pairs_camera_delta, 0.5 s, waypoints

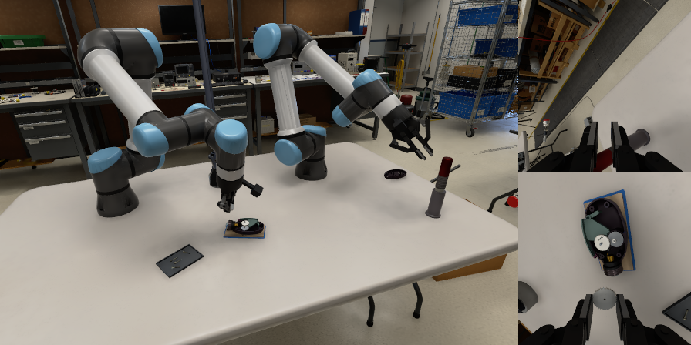R -94 94 873, -10 66 74, -28 70 -66, 26. L 489 -65 840, 56 81 -16, -65 55 51, 14. Camera 581, -4 -90 -43

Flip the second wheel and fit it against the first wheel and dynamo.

R: position x=+16 y=+13 z=+17 rotation rx=-13.5 ry=-6.8 rz=-10.5 grip=-9 | L: position x=+80 y=-41 z=+80 rotation rx=+0.3 ry=-20.5 rz=+0.7
